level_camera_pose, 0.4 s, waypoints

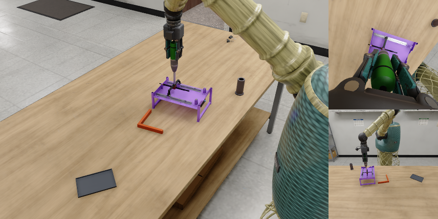R 27 658 1290, 0 100 2, 89 1 -46, 35. Base. Camera 946, -2 61 79, 100 3 0
R507665572500600502589501454035 B500500500

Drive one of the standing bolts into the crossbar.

R507666572500600502589501454025
